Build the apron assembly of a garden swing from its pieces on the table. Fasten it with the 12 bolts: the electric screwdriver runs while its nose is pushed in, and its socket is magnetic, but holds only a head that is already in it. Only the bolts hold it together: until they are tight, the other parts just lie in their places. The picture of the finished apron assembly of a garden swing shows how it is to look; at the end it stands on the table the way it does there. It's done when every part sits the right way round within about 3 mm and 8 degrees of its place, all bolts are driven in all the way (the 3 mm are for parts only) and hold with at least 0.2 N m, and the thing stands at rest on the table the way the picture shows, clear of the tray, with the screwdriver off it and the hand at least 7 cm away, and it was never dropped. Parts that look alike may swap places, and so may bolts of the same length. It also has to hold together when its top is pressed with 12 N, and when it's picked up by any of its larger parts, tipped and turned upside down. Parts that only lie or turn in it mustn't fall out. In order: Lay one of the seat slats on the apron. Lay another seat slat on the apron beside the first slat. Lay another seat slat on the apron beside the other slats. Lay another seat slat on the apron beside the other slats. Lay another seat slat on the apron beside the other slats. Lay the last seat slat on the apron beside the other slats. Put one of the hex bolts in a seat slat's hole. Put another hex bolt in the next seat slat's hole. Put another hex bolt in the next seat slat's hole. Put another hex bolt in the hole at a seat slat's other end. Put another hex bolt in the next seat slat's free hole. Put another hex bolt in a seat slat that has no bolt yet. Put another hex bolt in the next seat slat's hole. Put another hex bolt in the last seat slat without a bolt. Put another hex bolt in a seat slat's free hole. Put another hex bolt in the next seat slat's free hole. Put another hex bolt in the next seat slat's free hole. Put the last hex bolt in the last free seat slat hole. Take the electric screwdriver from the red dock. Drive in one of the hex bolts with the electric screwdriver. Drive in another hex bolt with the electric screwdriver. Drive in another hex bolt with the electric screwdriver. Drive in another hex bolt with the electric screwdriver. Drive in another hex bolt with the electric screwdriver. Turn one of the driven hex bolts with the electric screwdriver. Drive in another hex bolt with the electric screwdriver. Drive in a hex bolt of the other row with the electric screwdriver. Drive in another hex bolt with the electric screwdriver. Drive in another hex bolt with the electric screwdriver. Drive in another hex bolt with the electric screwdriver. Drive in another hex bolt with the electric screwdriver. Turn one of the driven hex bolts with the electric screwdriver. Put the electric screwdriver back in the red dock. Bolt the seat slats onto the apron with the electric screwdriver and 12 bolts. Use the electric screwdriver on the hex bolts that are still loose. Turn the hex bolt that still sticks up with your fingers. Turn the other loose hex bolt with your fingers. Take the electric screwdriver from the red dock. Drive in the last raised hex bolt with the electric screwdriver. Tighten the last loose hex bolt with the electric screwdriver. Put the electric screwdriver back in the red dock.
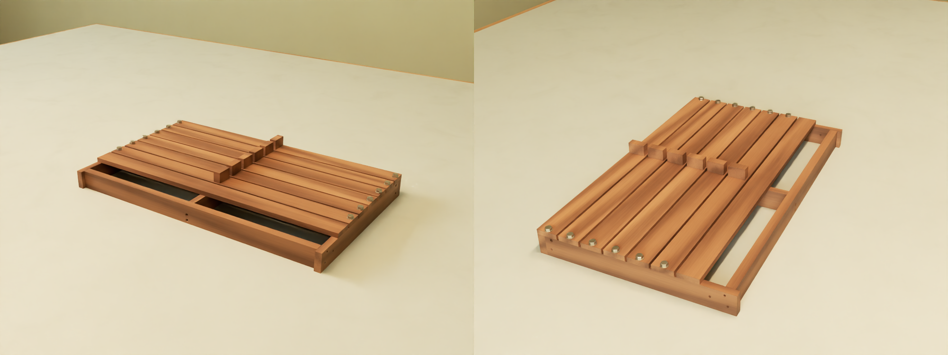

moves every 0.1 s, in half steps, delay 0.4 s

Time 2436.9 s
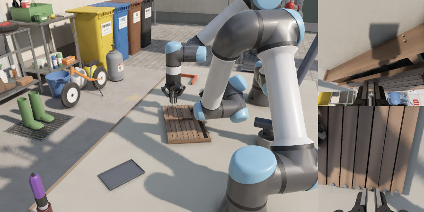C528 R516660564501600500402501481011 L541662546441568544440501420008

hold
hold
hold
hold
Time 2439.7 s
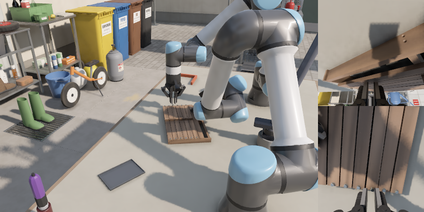C528 R516660564501600500402501481011 L541662546441568544440501420008

hold
hold
hold
hold
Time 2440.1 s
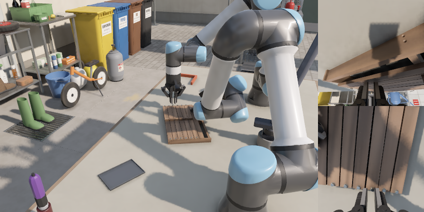C528 R516660564501600500402501481011 L541662546441568544440501420008

hold
hold
hold
hold
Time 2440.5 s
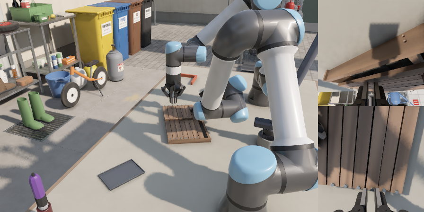C528 R516660564501600500402501481011 L541662546441568544440501420008

hold
hold
hold
hold
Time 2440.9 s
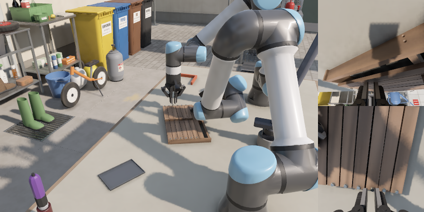C528 R516660564501600500402501481011 L541662546441568544440501420008

hold
hold
hold
hold
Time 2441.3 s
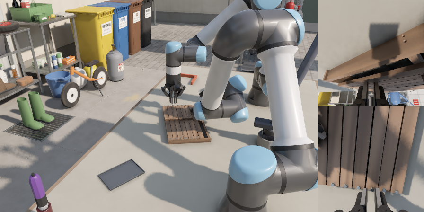C528 R516660564501600500402501481011 L541662546441568544440501420008

hold
hold
R500500500500498500500
R497500499501490497500
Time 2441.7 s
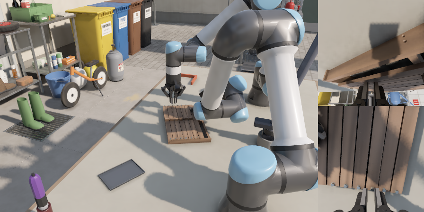C528 R516660564501600500402501481011 L541662546441568544440501420008

R497498499503478494500
R499498498505472493500
R499500498503472494500
R499502498502472492500
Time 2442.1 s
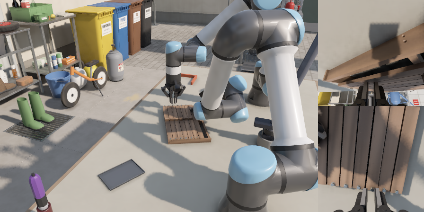C528 R516660564502600500402502478011 L541662546441568544440501420008

R497500499504472491500
R497500499505470493500
R499502498503470494500
R498504496502472492500
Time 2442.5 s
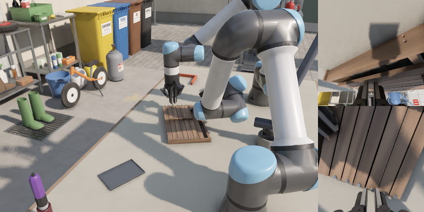C528 R516659564507600504409508458011 L541662546441568544440501420008

R498504496504472491500
R499506498505472493500
R497504499503472494500
R500504500502480495500
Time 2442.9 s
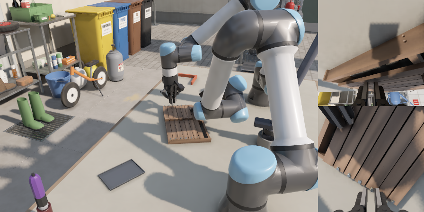C528 R515660563511599508421514440011 L541662546441568544440501420008

R500502500
hold
hold
hold
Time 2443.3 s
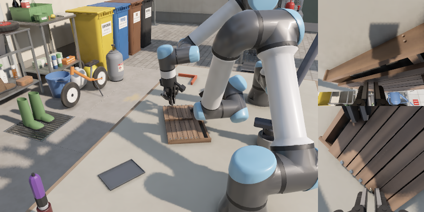C528 R515661563514598513435519426011 L541662546441568544440501420008

hold
hold
hold
hold
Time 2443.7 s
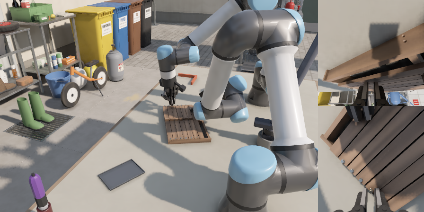C528 R515661563514598513436519426011 L541662546441568544440501420008

hold
hold
hold
hold
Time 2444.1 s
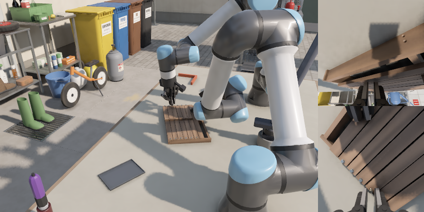C528 R515661563514598513435519426011 L541662546441568544440501420008

hold
hold
hold
hold
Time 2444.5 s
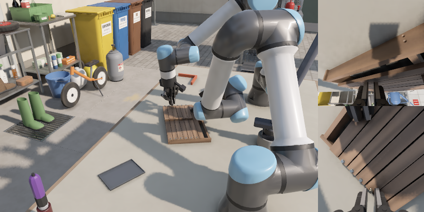C528 R515661563514598513435519426011 L541662546441568544440501420008

hold
hold
hold
hold
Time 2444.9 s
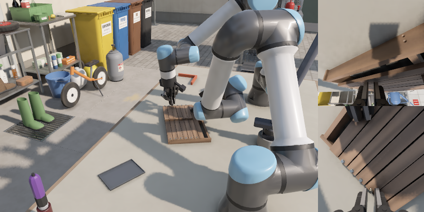C528 R515661563514598513435519426011 L541662546441568544440501420008

hold
hold
hold
hold
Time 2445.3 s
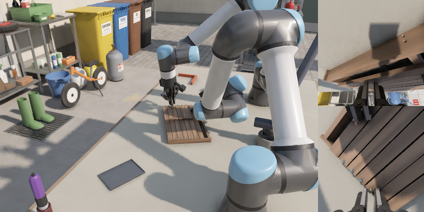C528 R515661563514598513435519426011 L541662546441568544440501420008

hold
hold
hold
hold
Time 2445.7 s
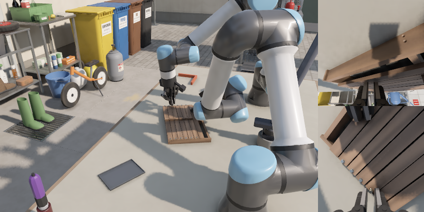C528 R515661563514598513435519426011 L541662546441568544440501420008

hold
hold
hold
hold
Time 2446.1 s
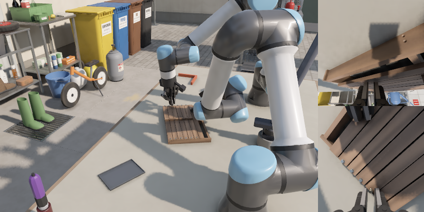C528 R515661563514598513435519426011 L541662546441568544440501420008

hold
hold
hold
hold
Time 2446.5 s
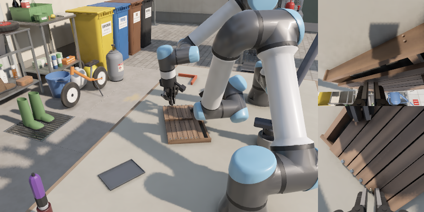C528 R515661563514598513435519426011 L541662546441568544440501420008

hold
hold
hold
hold
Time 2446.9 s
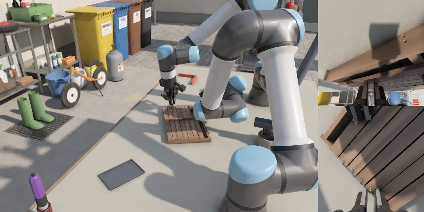C528 R515661563514598513435519426011 L541662546441568544440501420008

hold
hold
hold
hold
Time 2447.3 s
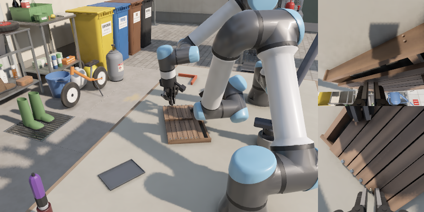C528 R515661563514598513435519426011 L541662546441568544440501420008

hold
hold
hold
hold
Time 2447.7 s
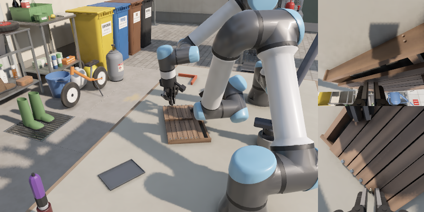C528 R515661563514598513435519426011 L541662546441568544440501420008

hold
hold
hold
hold
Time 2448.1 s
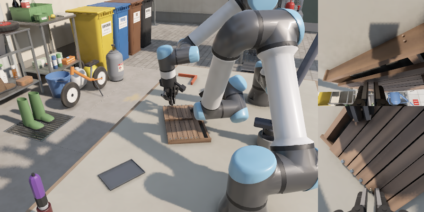C528 R515661563514598513435519426011 L541662546441568544440501420008

hold
hold
hold
hold
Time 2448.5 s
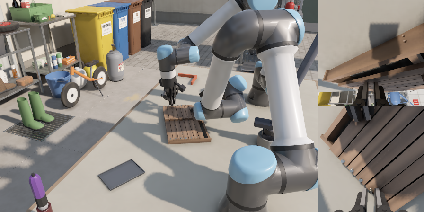C528 R515661563514598513435519426011 L541662546441568544440501420008

hold
hold
hold
hold
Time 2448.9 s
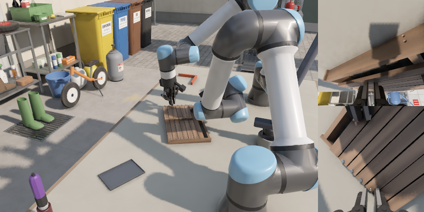C528 R515661563514598513435519426011 L541662546441568544440501420008

hold
hold
hold
hold
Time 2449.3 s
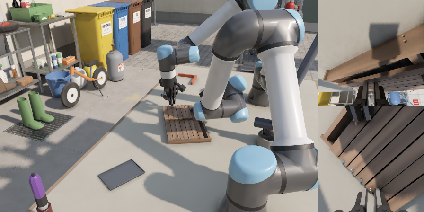C528 R515661563514598513435519426011 L541662546441568544440501420008

hold
hold
hold
hold
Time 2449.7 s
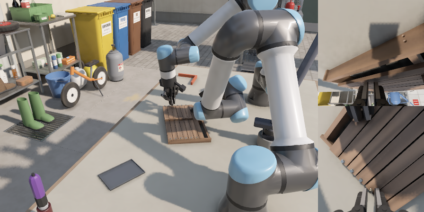C528 R515661563514598513435519426011 L541662546441568544440501420008

hold
hold
hold
hold
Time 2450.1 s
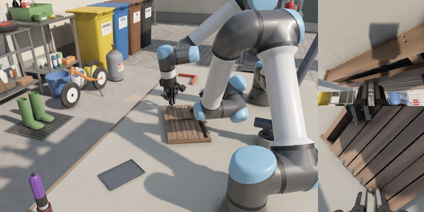C528 R515661563514598513435519426011 L541662546441568544440501420008

hold
hold
hold
hold
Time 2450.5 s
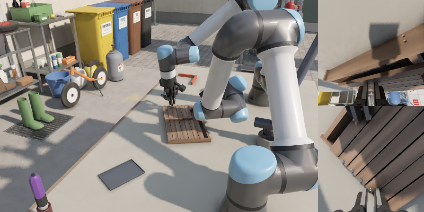C528 R515661563514598513435519426011 L541662546441568544440501420008

hold
hold
hold
hold
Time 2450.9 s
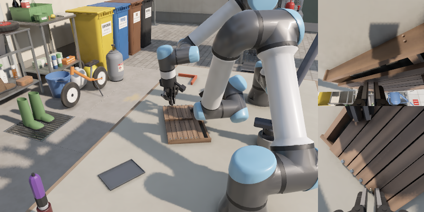C528 R515661563514598513435519426011 L541662546441568544440501420008

R500502500
R500506500
R503508501
R503508501
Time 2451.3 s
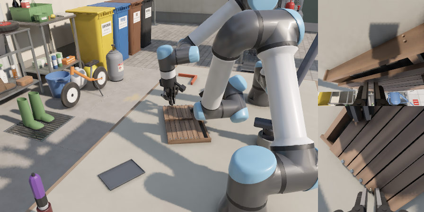C528 R515661563514598513435519426011 L541662546441568544440501420008

R501506502
R501506502
hold
hold
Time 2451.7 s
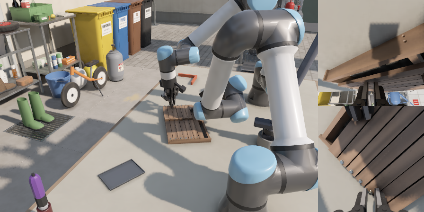C528 R515662563514598513435519426011 L541662546441568544440501420008

R500500500500500500489
hold
hold
hold
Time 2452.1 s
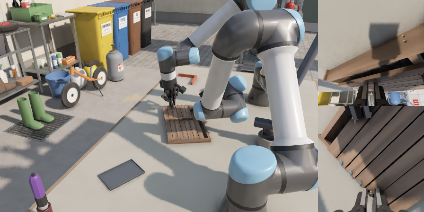C528 R515663564514598513435519426011 L541662546441568544440501420008

hold
hold
hold
hold
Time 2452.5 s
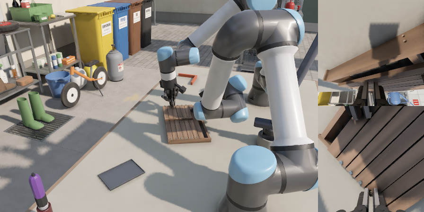C528 R515663564514598513435519426006 L541662546441568544440501420008

hold
hold
hold
hold
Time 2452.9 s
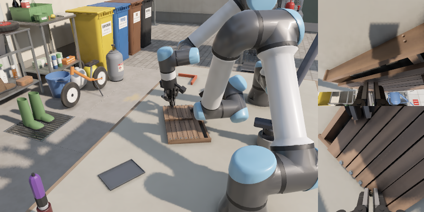C528 R515663564514598513435519426006 L541662546441568544440501420008

hold
hold
hold
hold
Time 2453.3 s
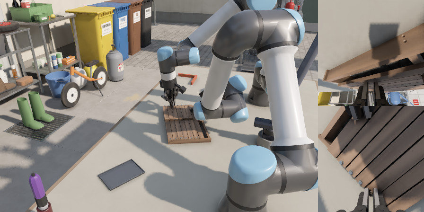C528 R515663564514598513435519426006 L541662546441568544440501420008

hold
hold
hold
hold
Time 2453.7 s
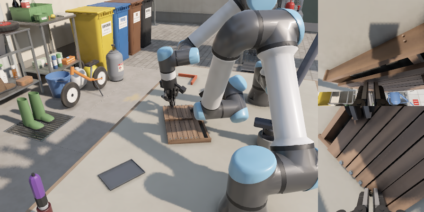C528 R515663564514598513435519426006 L541662546441568544440501420008

hold
hold
hold
hold
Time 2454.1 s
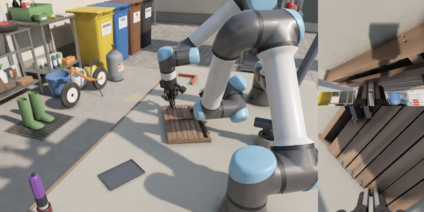C528 R515663564514598513435519426006 L541662546441568544440501420008

hold
hold
hold
hold
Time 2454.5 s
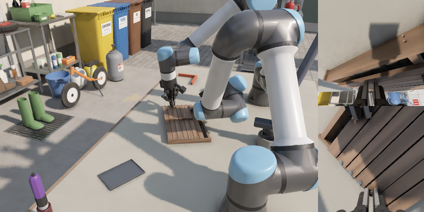C528 R515663564514598513435519426006 L541662546441568544440501420008

hold
hold
hold
hold
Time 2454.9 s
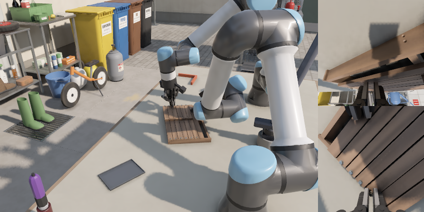C528 R515663564514598513435519426006 L541662546441568544440501420008

hold
hold
hold
hold
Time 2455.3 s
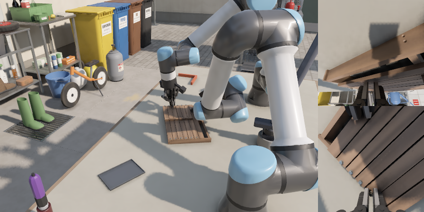C528 R515663564514598513435519426006 L541662546441568544440501420008

hold
hold
hold
hold
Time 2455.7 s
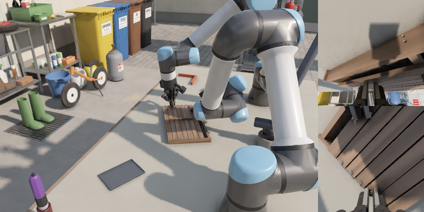C528 R515663564514598513435519426006 L541662546441568544440501420008

hold
hold
hold
hold
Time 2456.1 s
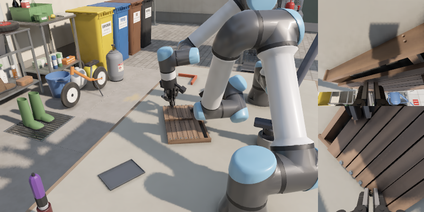C528 R515663564514598513435519426006 L541662546441568544440501420008

hold
hold
hold
hold
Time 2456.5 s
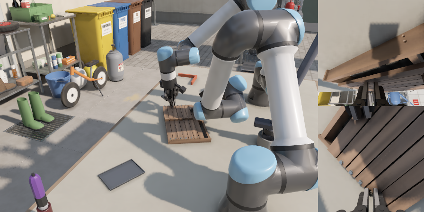C528 R515663564514598513435519426006 L541662546441568544440501420008

hold
hold
hold
hold
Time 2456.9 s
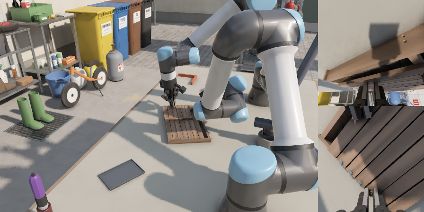C528 R515663564514598513435519426006 L541662546441568544440501420008

hold
hold
hold
hold
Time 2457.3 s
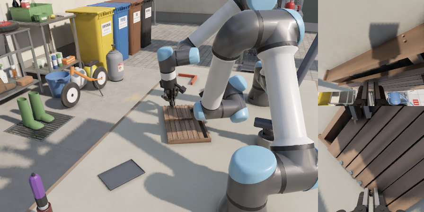C528 R515663564514598513435519426006 L541662546441568544440501420008

hold
hold
hold
hold
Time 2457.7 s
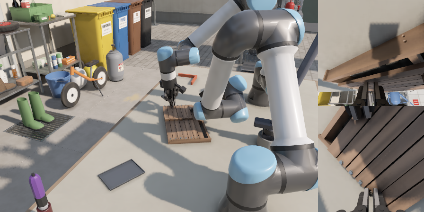C528 R515663564514598513435519426006 L541662546441568544440501420008

hold
hold
hold
hold
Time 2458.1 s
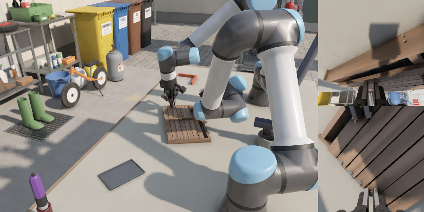C528 R515663564514598513435519426006 L541662546441568544440501420008

hold
hold
hold
hold
